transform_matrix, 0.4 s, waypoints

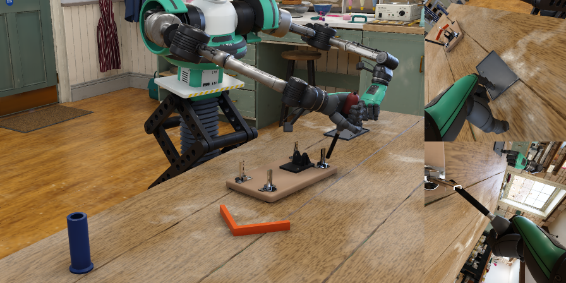R 740 -39 153, 84 32 -43, -37 93 -4, 0, tips 35 63 103, 20 37 70, 5 35 70, -9 31 66, -21 29 64. L 453 383 27, 0 18 -98, -3 98 18, 52, tips 15 -1 124, 15 -93 125, 7 -43 74, -10 -41 66, -22 -39 59. Base. Camera 1612 -1290 594, -73 60 -31, 64 77 -1
right matrix: -0.383 -0.375 0.844 0.740 -0.196 0.926 0.322 -0.039 -0.903 -0.042 -0.428 0.153; gripper: 0.000; thumb: 0.035 0.063 0.103; index: 0.020 0.037 0.070; middle: 0.005 0.035 0.070; ring: -0.009 0.031 0.066; little: -0.021 0.029 0.064
left matrix: -0.999 -0.033 -0.004 0.453 -0.033 0.983 0.181 0.383 -0.002 0.181 -0.984 0.027; gripper: 0.052; thumb: 0.015 -0.001 0.124; index: 0.015 -0.093 0.125; middle: 0.007 -0.043 0.074; ring: -0.010 -0.041 0.066; little: -0.022 -0.039 0.059
base: 0.000 0.000 0.000

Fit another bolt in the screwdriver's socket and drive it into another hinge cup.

right matrix: -0.387 -0.375 0.842 0.739 -0.197 0.926 0.322 -0.039 -0.900 -0.042 -0.433 0.153; thumb: 0.035 0.065 0.102; index: 0.021 0.045 0.057; middle: 0.006 0.043 0.057; ring: -0.011 0.041 0.051; little: -0.021 0.039 0.048
left matrix: -0.999 -0.033 -0.005 0.449 -0.034 0.983 0.180 0.376 -0.001 0.180 -0.984 0.038; gripper: 0.046; thumb: 0.015 -0.005 0.122; index: 0.015 -0.086 0.119; little: -0.021 -0.039 0.059
base: 0.000 0.000 0.001
